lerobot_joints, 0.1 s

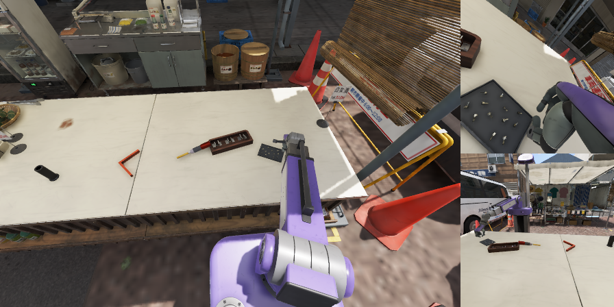R joints 21 72 69 1 -35 -2, 650 -207 814, -1 2 -100, 94 -34 -1, 0, tips 18 36 105, 19 60 104, 7 37 87, -8 32 78, -18 32 70. Torso joints 683. Base. Head -5 54. Camera 29 164 1653, 59 -5 -81, -9 -100 0
{"j1.pos": 20.7, "j2.pos": 72.2, "j3.pos": 69.3, "j4.pos": 1.3, "j5.pos": -35.4, "j6.pos": -1.6, "grip.pos": 0, "thumb_x.pos": 17.5, "thumb_y.pos": 35.6, "thumb_z.pos": 104.5, "index_x.pos": 18.5, "index_y.pos": 60.1, "index_z.pos": 104.4, "middle_x.pos": 6.7, "middle_y.pos": 36.6, "middle_z.pos": 86.9, "ring_x.pos": -8.5, "ring_y.pos": 31.5, "ring_z.pos": 78.2, "little_x.pos": -18.0, "little_y.pos": 31.9, "little_z.pos": 70.3, "t1.pos": 682.9, "forward.pos": 0.0, "left.pos": 0.0, "turn_left.pos": 0.0, "pan.pos": -5.0, "tilt.pos": 54.0}

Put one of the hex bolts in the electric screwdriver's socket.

{"j1.pos": 16.1, "j2.pos": 71.5, "j3.pos": 67.5, "j4.pos": -21.2, "j5.pos": -38.5, "j6.pos": 34.9, "grip.pos": 0, "thumb_x.pos": 17.5, "thumb_y.pos": 35.6, "thumb_z.pos": 104.5, "index_x.pos": 18.2, "index_y.pos": 60.0, "index_z.pos": 105.1, "middle_x.pos": 6.6, "middle_y.pos": 36.6, "middle_z.pos": 87.0, "ring_x.pos": -8.5, "ring_y.pos": 31.6, "ring_z.pos": 78.3, "little_x.pos": -17.8, "little_y.pos": 32.2, "little_z.pos": 71.1, "t1.pos": 682.9, "forward.pos": 0.0, "left.pos": -0.1, "turn_left.pos": 0.0, "pan.pos": -5.1, "tilt.pos": 54.0}
